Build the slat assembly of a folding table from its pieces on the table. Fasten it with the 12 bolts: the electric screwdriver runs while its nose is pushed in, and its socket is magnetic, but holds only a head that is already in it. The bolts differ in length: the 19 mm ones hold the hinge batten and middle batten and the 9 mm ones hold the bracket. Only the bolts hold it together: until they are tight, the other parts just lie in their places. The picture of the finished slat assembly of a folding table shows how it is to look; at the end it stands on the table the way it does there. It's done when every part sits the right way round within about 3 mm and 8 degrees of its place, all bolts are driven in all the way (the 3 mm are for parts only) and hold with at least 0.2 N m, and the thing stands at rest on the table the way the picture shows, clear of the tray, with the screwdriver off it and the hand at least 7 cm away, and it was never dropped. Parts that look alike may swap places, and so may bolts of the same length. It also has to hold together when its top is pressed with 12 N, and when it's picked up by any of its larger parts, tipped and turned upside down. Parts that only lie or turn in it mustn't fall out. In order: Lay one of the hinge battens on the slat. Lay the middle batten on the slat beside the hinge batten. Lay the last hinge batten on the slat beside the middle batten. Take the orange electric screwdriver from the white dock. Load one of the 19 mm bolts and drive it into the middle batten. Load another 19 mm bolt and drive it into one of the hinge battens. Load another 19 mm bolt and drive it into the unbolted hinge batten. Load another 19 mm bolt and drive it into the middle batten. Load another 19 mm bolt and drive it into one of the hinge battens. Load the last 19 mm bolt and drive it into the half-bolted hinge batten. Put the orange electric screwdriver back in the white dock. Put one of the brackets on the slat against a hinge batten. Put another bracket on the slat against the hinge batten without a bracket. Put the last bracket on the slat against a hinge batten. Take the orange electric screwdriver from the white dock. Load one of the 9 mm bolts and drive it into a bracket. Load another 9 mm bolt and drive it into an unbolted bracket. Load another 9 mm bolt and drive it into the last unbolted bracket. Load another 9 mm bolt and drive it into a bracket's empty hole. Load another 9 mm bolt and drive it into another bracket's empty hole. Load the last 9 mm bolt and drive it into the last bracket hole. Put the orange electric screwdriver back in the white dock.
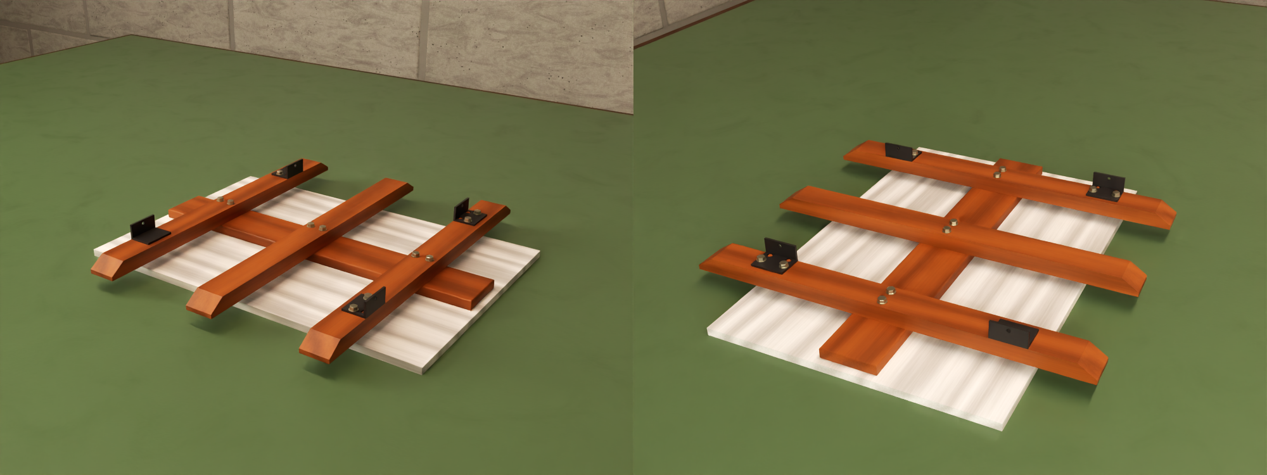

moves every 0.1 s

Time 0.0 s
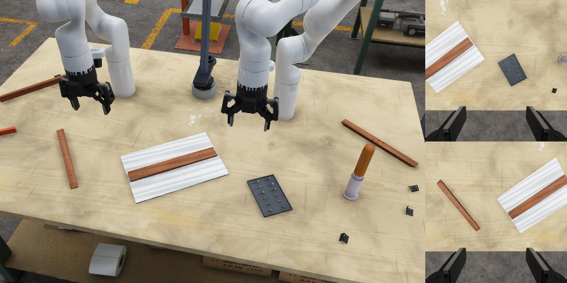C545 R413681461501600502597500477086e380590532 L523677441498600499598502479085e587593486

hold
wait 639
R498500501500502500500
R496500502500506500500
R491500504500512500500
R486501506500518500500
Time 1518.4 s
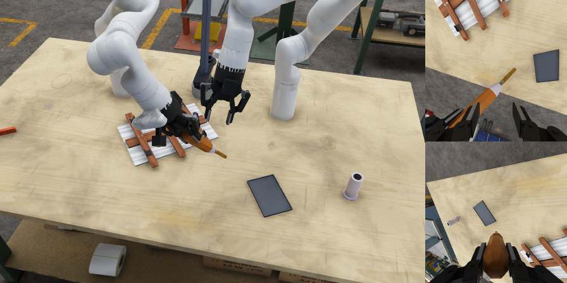C545 R485680431547588508415542531031e448619501 L502677450476593471597525501051e595591492

L488468506480512487500
L486477505480512486500
L485487505481512485500e464486520
L487498503483510484500
R500499500 L487507501484509485500e463500493
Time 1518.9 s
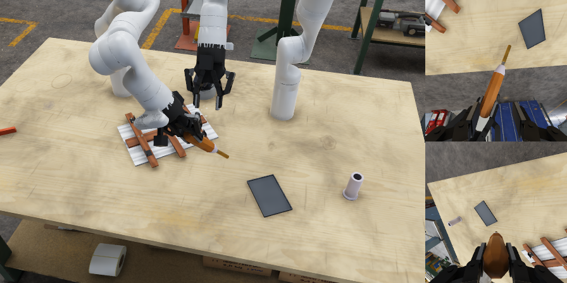C545 R486680431547588508415542532031e448619502 L495668453492580441596491474050e577583504

L490515499485508485500e462507478
R500499500501500499500 L493524496485508484500
L495527493487507485500
L498526490490505489500e464510484
L499521490493504493500
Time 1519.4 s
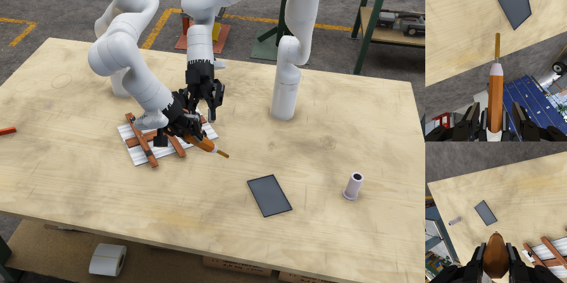C545 R486680431547588509416543532031e448620501 L492680449501566425587462468050e557587494

L500514492
L501507495
L501503498
hold
hold
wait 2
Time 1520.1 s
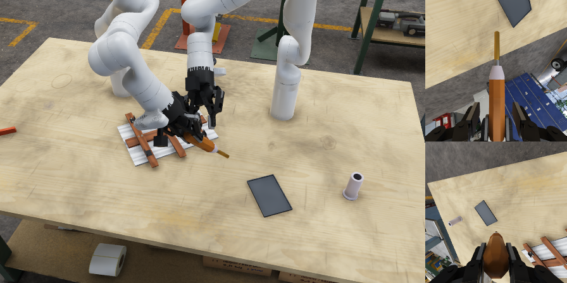C545 R486680431547588508416543532031e448620501 L492683447501565424586460467050e554589492

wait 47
L500501499
L500502497500499499500
L500504494
L500506492500499500500
L501509490500499500500
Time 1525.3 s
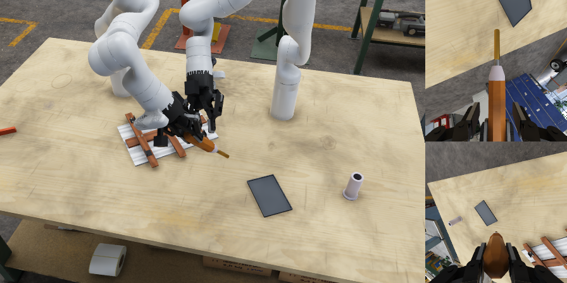C545 R486680431547588508416543532031e448620501 L492685445503565424586459468050e552590490

L502510489500498499500
L501509489
L501508491
L501506493
L501505494
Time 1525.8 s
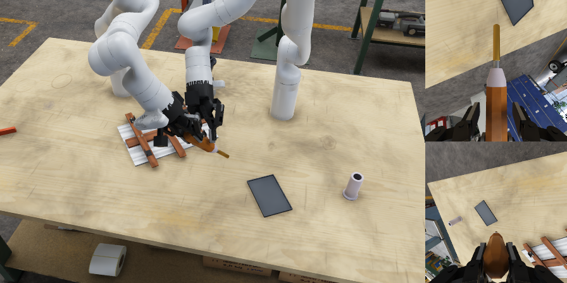C545 R486680431547588508416543532031e448620501 L493690440505565424586459470050e550593485

L500503496
L500502498
hold
hold
L500500500500500500460
L500500500500500500460
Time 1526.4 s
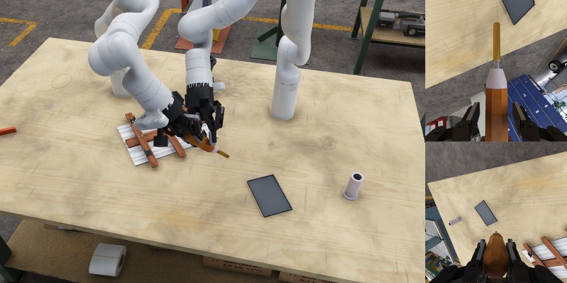C545 R486680431547588508416543532031e448620501 L493690439505565424586459470050e550594484

L500500500500500500460
L500500500500500500460
L500500500500500500469
R500500500
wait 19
R500499500500500500519
